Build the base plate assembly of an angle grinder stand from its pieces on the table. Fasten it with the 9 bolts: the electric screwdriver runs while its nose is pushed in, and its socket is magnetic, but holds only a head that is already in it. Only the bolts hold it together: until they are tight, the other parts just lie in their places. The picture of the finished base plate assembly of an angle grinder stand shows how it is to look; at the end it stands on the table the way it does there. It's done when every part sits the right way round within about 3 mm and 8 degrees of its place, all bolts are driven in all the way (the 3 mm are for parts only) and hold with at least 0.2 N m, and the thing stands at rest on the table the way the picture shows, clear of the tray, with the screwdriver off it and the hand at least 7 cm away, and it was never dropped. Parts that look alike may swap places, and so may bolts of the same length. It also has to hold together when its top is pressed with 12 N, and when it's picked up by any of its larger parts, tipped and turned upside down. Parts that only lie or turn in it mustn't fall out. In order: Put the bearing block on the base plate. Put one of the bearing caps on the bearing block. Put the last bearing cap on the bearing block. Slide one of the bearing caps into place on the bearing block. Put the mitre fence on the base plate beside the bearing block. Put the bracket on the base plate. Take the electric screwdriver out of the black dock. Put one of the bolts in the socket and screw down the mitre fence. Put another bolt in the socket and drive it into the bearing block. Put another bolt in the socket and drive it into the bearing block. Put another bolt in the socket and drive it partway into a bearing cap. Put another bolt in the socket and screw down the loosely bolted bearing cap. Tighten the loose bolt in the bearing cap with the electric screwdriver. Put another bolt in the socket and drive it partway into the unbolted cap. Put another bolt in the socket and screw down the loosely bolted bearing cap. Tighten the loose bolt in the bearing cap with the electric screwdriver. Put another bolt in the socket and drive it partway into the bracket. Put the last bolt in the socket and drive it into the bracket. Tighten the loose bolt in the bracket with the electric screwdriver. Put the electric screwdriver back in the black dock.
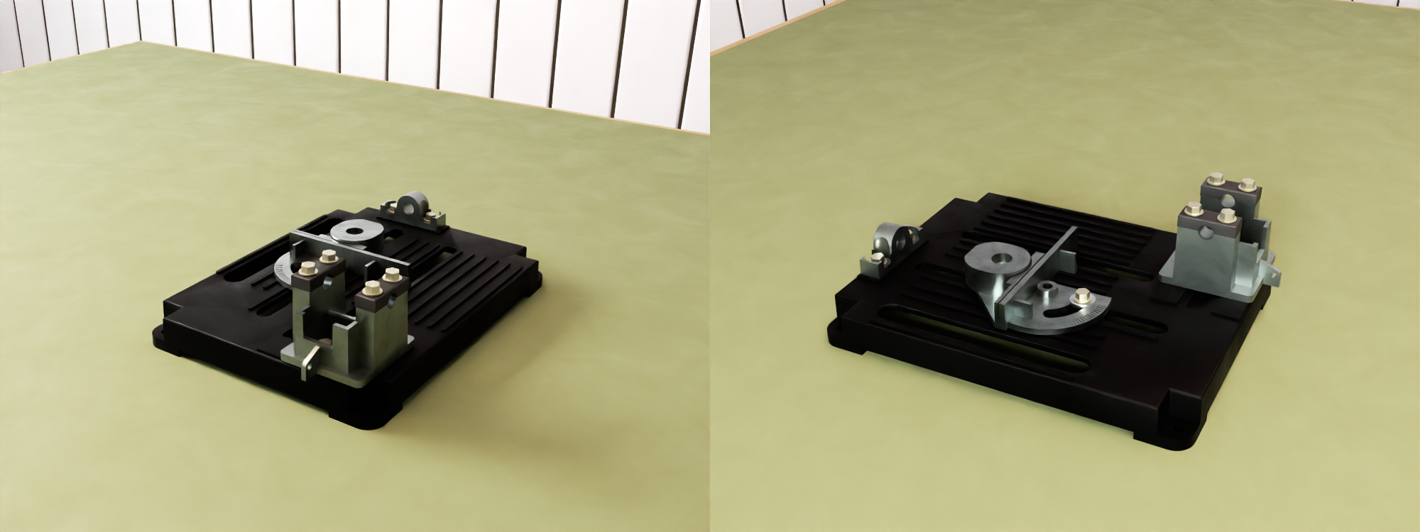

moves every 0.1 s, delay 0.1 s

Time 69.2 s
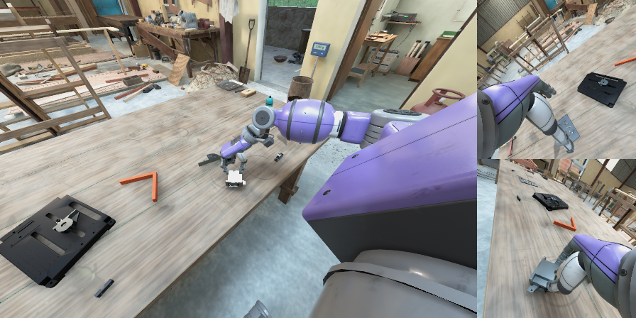C545 R495610345501599486400500496021t515520624i515565625m506545563r490543556e582550322 L368534223500600500569500428096t515512623i521394624m504394625r487393622e412516142 E457545

R500498494504500500500
R500499494504500500500
R500499494504500501500
R501499493504500501500
R501499493504500500500
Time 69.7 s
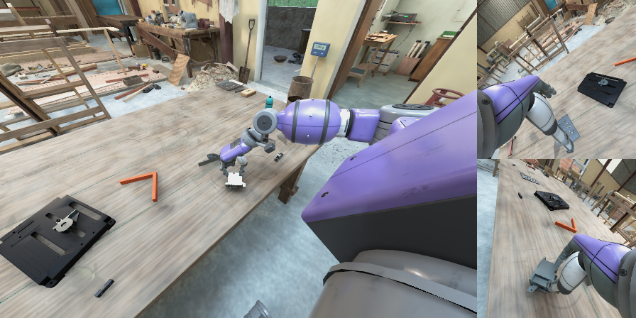C545 R495609342500600493400500496021t515520624i515565625m506545563r490543556e585547321 L368534223500600500569500428096t515512623i521394624m504394625r487393622e412516142 E457545

R500499494504500500500t501522495
R500499494504500500500
R500499494504500500500
R500500494504500500500
R500501493504500500500
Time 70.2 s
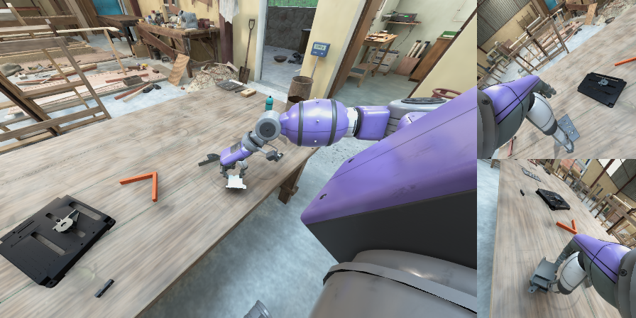C545 R495609339500600501400500496020t514520624i515565625m506545563r490543556e587543320 L368534223500600500569500428096t515512623i521394624m504394625r487393622e412516142 E457545

R500501493504500500500
R500500493503500500500
R501501493503500500500t503522495
R501502494504500500500
R500502494504500500500
